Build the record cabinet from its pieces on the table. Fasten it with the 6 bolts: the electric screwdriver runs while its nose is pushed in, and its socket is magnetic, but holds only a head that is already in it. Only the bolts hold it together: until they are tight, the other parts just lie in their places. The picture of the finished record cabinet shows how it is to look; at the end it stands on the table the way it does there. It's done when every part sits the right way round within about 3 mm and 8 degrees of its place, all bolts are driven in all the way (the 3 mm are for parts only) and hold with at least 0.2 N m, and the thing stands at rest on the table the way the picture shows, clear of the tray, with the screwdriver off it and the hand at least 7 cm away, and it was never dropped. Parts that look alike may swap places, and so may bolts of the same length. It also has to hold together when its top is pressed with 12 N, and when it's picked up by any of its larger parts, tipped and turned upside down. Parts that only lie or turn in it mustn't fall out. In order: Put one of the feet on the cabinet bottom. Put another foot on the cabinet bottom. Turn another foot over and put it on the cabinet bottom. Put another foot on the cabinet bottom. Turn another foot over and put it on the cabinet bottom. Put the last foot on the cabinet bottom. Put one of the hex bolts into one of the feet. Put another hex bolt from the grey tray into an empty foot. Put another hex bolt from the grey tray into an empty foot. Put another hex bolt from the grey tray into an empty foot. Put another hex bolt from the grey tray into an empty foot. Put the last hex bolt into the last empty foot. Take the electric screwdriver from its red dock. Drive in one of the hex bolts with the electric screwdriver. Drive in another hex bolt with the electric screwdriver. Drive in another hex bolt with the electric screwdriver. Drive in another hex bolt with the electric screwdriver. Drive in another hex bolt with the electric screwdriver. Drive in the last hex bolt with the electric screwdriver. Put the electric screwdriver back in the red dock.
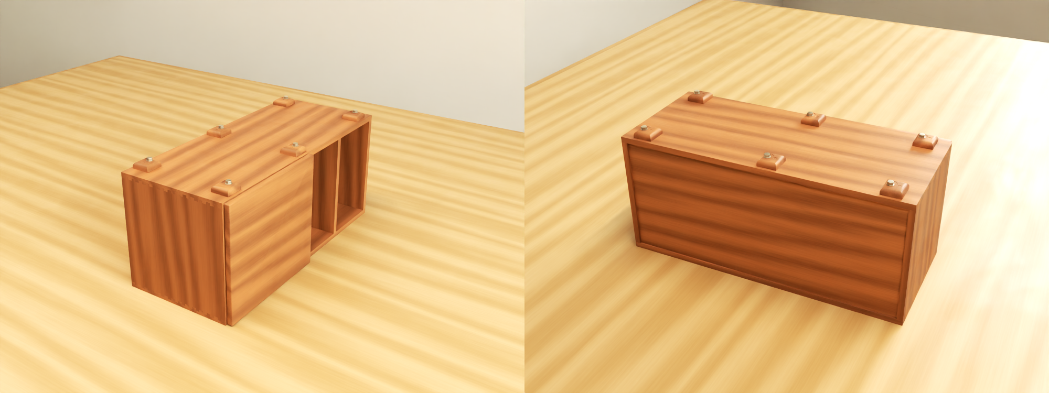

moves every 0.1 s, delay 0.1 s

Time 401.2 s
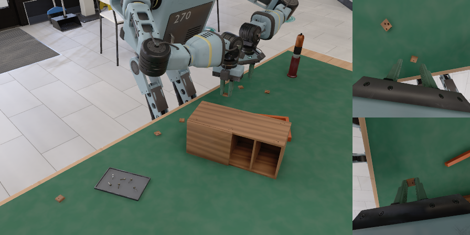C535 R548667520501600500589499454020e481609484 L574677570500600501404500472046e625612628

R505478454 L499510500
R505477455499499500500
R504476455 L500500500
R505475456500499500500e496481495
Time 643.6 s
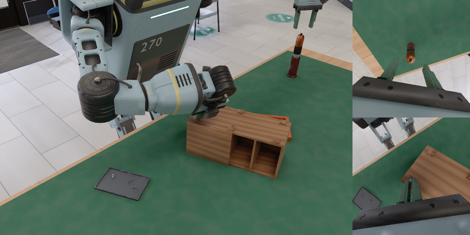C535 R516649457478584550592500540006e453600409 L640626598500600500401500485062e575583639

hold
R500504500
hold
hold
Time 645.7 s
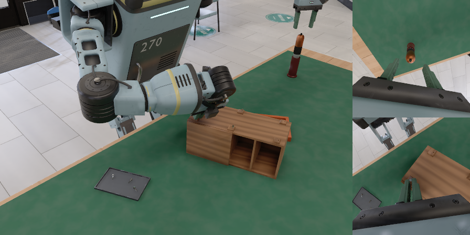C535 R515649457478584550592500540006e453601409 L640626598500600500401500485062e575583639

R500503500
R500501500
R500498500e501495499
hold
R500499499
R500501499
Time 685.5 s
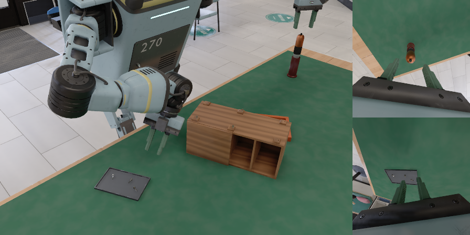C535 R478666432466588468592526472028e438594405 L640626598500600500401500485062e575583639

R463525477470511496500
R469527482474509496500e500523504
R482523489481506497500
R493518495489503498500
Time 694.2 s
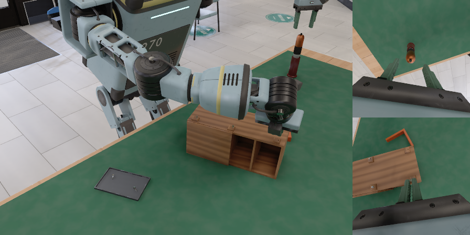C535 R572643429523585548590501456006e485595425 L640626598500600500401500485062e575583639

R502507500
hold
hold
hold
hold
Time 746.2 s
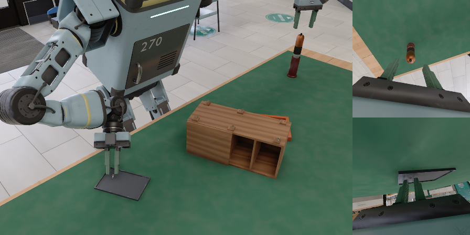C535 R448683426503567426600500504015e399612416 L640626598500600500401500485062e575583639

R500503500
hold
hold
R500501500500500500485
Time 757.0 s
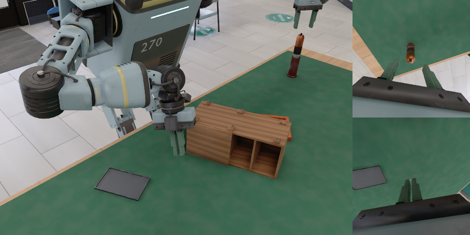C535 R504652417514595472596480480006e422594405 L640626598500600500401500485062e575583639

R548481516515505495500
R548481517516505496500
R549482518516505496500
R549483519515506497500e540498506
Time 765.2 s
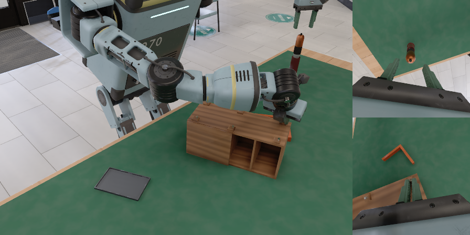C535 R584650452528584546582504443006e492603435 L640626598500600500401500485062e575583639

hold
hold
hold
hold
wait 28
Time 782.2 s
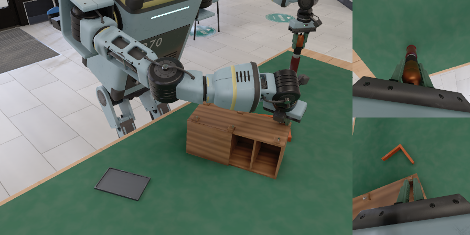C535 R585650452528584546582504443018e492603435 L640651599501600500401501485033e575583640

R499496499 L500497500
R498490498501500499500 L500492500
R492483495505498497500 L500484500
R483481492511496494490 L500476499
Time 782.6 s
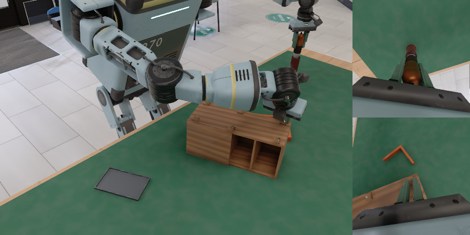C535 R584647452529583548582504444010e492603434 L640649599500600500401500485033e575583639

R472490490518495489500 L500472499
R463500488523493485500 L500472499
R459503487525493484500 L500473499
R461502488524494484500 L500473500e501503499
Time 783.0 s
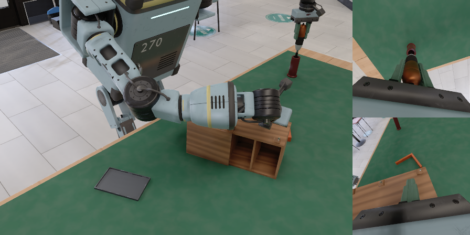C535 R571644447536561570588504452000e478612425 L640638599500600500401500485033e574583640

R473506492517496488500e475524499 L500473500
R487510496511498493500 L499472499e502501498
R497504499505499496500e499503505 L495469492
L486473485e503502498
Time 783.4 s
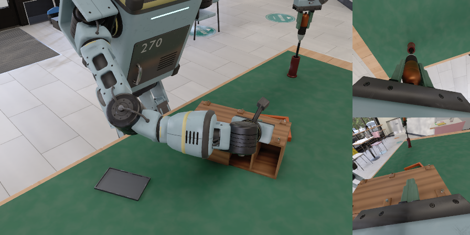C535 R561647444540538583590500457000e467623423 L639627599500600500401500484033e574582640

L476475473
L467488466
L464491462
L463494462
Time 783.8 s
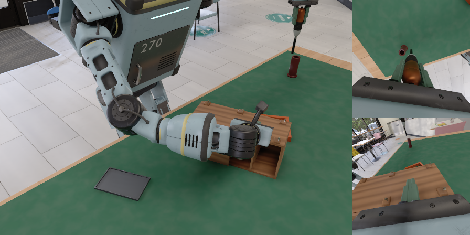C535 R561647444540538583590500457000e466624424 L628618587501600500401501485033e575583639

L463496462
L464497462
L464497461
L464497461
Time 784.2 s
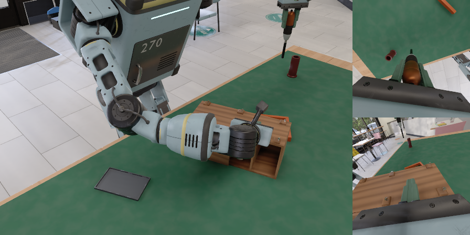C535 R561647444540538583590500457000e467624424 L612616570501600501401501485033e577582637

L463498461
L463498460
L463497460
L463496460e525492467
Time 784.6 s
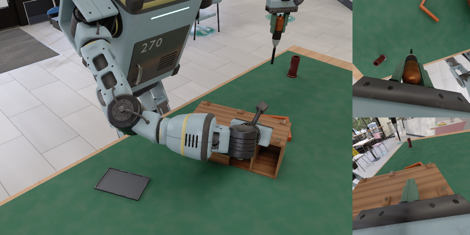C535 R561647444540538583590500457000e466624424 L597616554500600500401500485033e585581629

Re501498501 L463495461
L463495462e523488458
Re499504499 L463497462
L464492460e520485449
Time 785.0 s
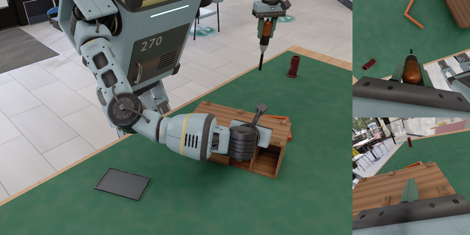C535 R561647444540538583590500457000e467623425 L581614537500600500401500485033e596578613

Re499505498 L464496462
L464491461e512482443
L464495462
L463492462
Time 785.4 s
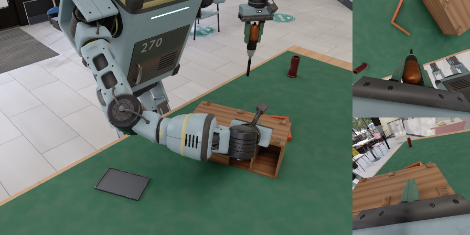C535 R561647445540538583590500457000e467624424 L565612521500600501401500485033e604572589

L464493462
L464493461e492485441
L464493460
L465494460
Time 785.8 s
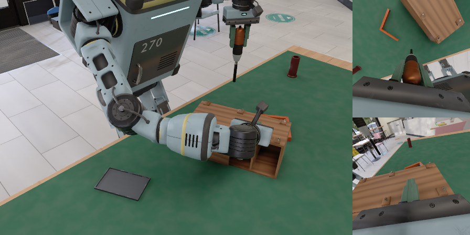C535 R561647444540538583590500457000e467624424 L549609504500600501401500485033e603566562

L465496461
L465497461e477490451
L466501463
L469506467
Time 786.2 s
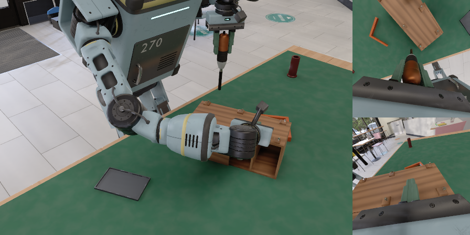C535 R561647444540538583590500457000e467624424 L534608487500600501401500484033e594561539

L479510478
L490512490
L497508497
hold
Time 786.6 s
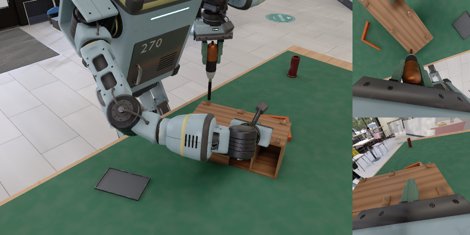C535 R561647444540538583590500457000e466624424 L526612479500600500401500485033e587562527

hold
hold
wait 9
R500501500
R500503500
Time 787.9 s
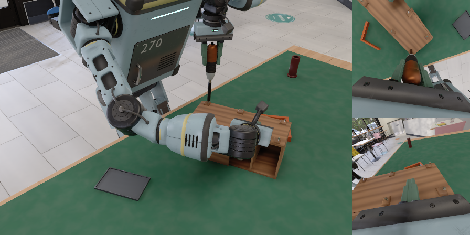C535 R561647444540538583590500457000e466624424 L526612479500600500401500485033e587563526

R500505500
R501506499
R501506499
R501505500
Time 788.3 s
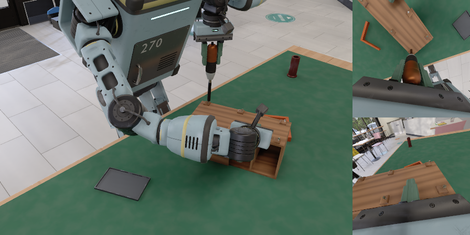C535 R562649444540538583590500457000e467625424 L526612479500600500401500485033e587563526

R500505500
R500505500
R500505500
R500505500
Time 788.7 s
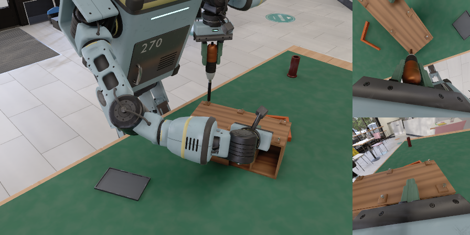C535 R562650444540537584590500457000e468625425 L526612479500600500401500485033e587563526

hold
hold
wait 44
L501500502
L501501505
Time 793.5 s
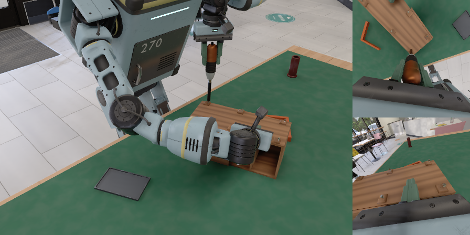C535 R562650444540537584590499457000e468625425 L526612479500600500401500485033e587563526

L501502507
L501503506
L501503504
L500503501
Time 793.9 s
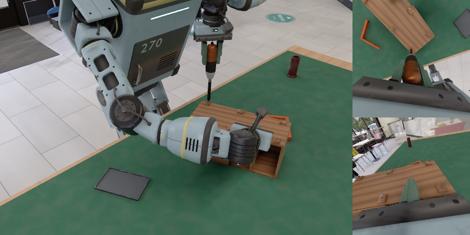C535 R562650444540537584590499457000e468625425 L526614482500600500401500485033e588563528

L500502500
L500502500
L500502499
L500503499
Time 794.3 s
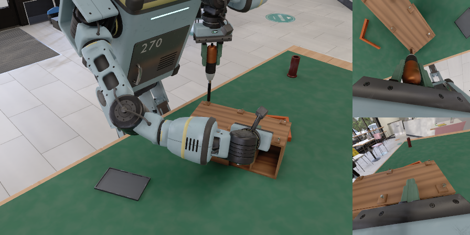C535 R562650444540537584590499457000e468625425 L526615482500600500401500485033e588564528

L500503499
L500503499
L500505499
hold
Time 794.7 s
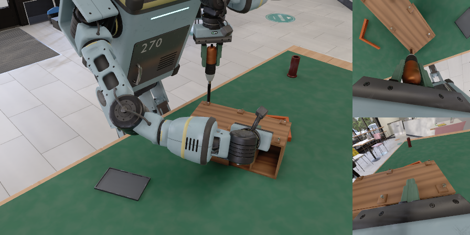C535 R562650444540537584590499457000e468625425 L526615482500600500401500485033e588564528

L500504500
hold
hold
hold
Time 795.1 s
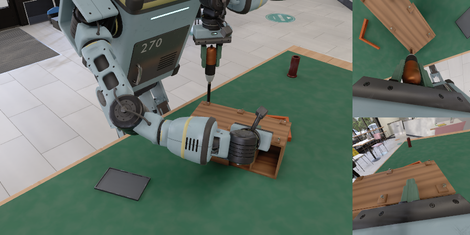C535 R562650444540537584590499457000e468625425 L526616482500600500401500485033e588565527

hold
hold
hold
hold
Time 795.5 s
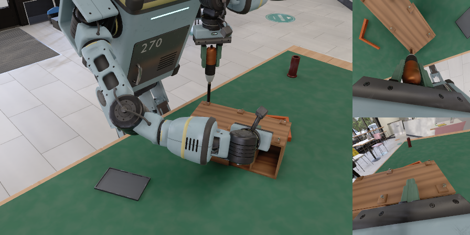C535 R562650444540537584590499457000e468625425 L526616482500600500401500485033e588565527

hold
hold
hold
L501503499
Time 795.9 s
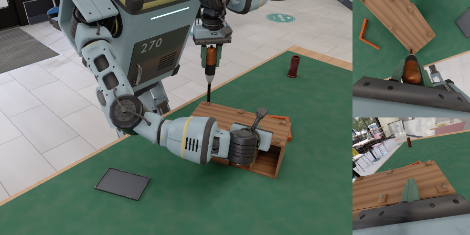C535 R562650444540537584590499457000e468625425 L526616482500600500401500485033e588565527

hold
hold
L500503500
hold
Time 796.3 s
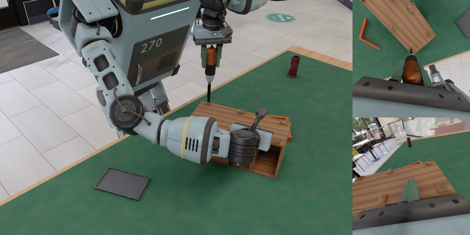C535 R562650444540537584590499457000e468625425 L526616482500600500401500485033e588565527

hold
L501503499
hold
hold
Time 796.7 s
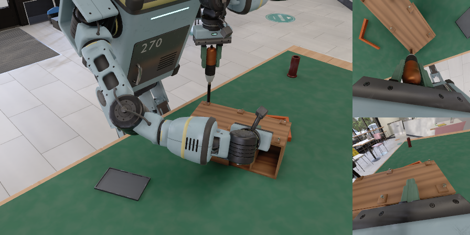C535 R562650444540537584590499457000e468625425 L526616482500600500401500485033e588565527

L500503500
hold
hold
L500503499
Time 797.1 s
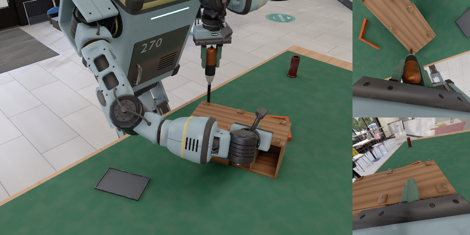C535 R562650444540537584590499457000e468625425 L526616482500600500401500485033e588565527

hold
hold
hold
L501503500
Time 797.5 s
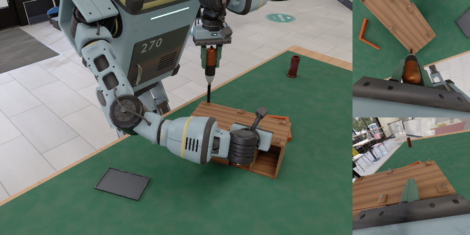C535 R562650444540537584590499457000e468625425 L526617482500600500401500485033e588565527

hold
hold
L500503499
hold
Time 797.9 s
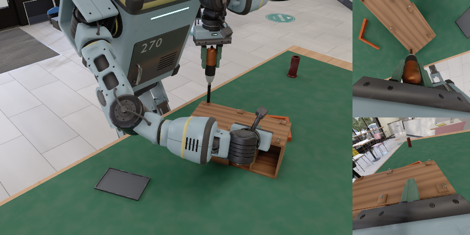C535 R562650444540537584590499457000e468625425 L526617482500600500401500485033e588565528

hold
L501503500
hold
hold
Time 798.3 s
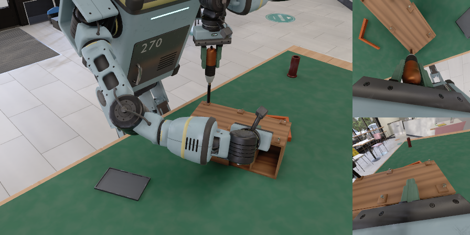C535 R562650444540537584590499457000e468625425 L526617482500600500401500485033e588565527

L500504499
hold
hold
hold
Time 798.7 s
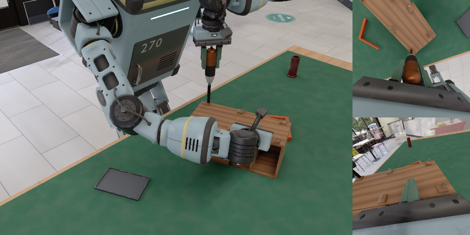C535 R562650444540537584590499457000e468625425 L526617482500600500401500485033e588565527

hold
hold
hold
hold
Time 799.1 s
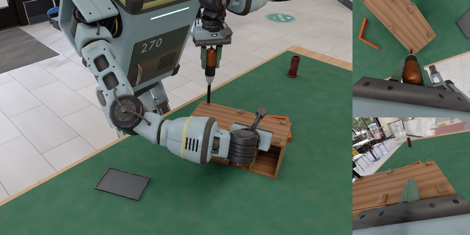C535 R562650444540537584590499457000e468625425 L526617482500600500401500484033e588565527

hold
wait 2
L501504499
hold
hold
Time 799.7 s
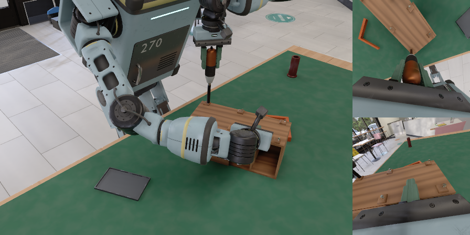C535 R562650444540537584590499457000e468625425 L526617482500600500401500485033e588565527

hold
hold
hold
L500504500
hold
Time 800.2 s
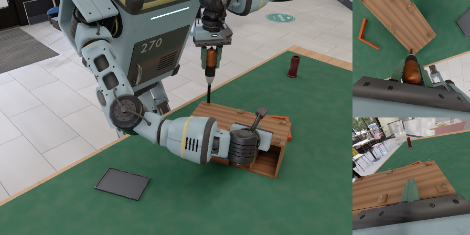C535 R562650444540537584590499457000e468625425 L526617482500600500401500485033e588565527

hold
hold
hold
hold
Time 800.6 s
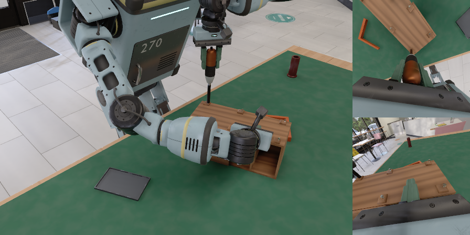C535 R562650444540537584590499457000e468625425 L526617482500600500401500485033e588565527

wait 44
L501502499
L500499499
L500492499e499493502
L500485499
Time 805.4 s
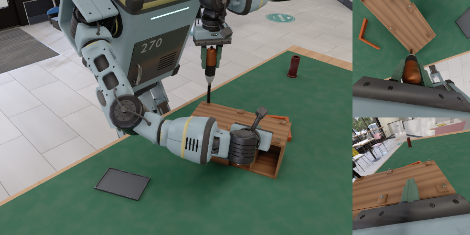C535 R562650444540537584590499457000e468625425 L526617482500600500401500485033e588565527

L496482489
L490484476
L485488464
L483495458
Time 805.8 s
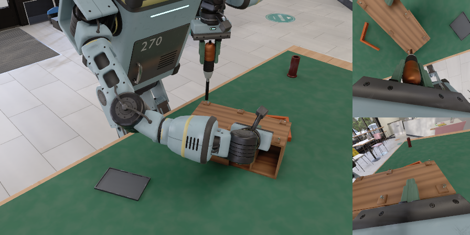C535 R562650444540537584590500457000e468624426 L523610475500600500401500485033e585561524

L483499458
L485500461
L490504473e481500484
L495509486
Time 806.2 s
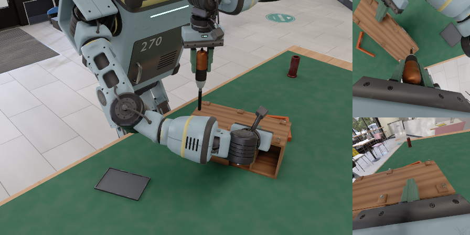C535 R562650444540537584590500457000e468624426 L516609458500600501401500485033e573561512

L499508495
hold
hold
hold
